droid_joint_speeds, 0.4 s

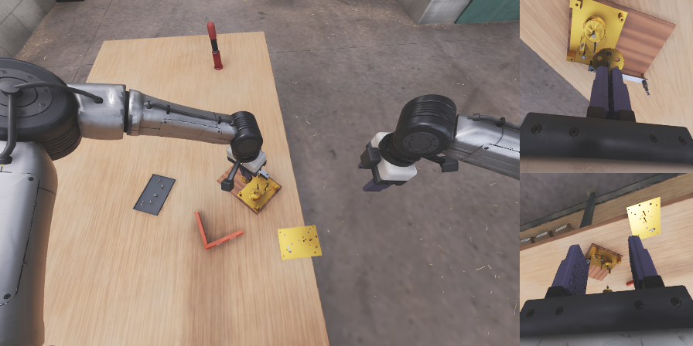R joints 100 56 -99 119 95 -87 -27, 450 -249 286, 0 0 -100, -100 0 0, 49. L joints 105 15 -125 96 104 -58 39, 513 48 175, -1 0 -100, 55 84 0, 3. Torso joints 339. Base. Head 2 62. Camera 224 2 709, 47 2 -88, 3 -100 0

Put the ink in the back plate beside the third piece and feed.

[0.00, 0.00, 0.00, 0.00, 0.00, 0.00, 0.00, 0.48, -0.22, -0.27, 0.01, -0.44, 0.04, 0.00, 0.37, 1.00, 0.001, 0.000, 0.000, 0.000, 0.00, 0.00]
